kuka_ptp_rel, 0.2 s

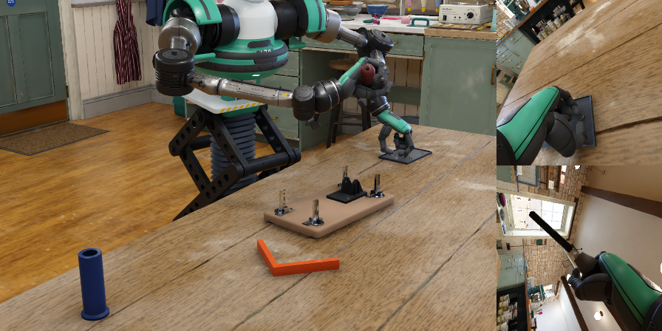R joints 79 45 -81 77 22 42 9, 659 -65 292, 76 63 -16, -39 63 67, 0, tips 36 62 103, 20 36 70, 5 35 71, -9 31 68, -22 29 67. L joints 43 66 -67 126 19 -76 95, 437 239 8, 3 -6 -100, -89 -46 0, 5, tips 18 -33 107, 18 -61 108, 6 -44 74, -10 -40 66, -21 -39 60. Torso joints 228. Base. Camera 1612 -1290 594, -73 60 -31, 64 77 -1

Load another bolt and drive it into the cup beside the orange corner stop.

L: PTP_REL {A1 -0.25, A2 -0.05, A3 -0.09, A4 -0.19, A5 -0.31, A6 0.24, A7 0.12}
L: GRIP(4.6)
